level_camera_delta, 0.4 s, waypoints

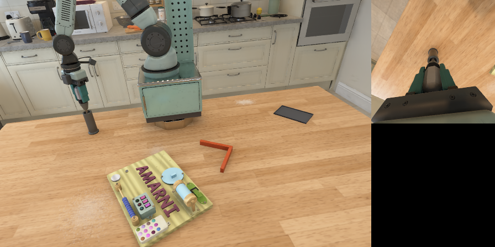R -466 400 867, 0 100 -1, 85 0 -53, 34. Camera 575, -4 54 84, 100 7 0

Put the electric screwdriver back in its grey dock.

R500522500500500500466
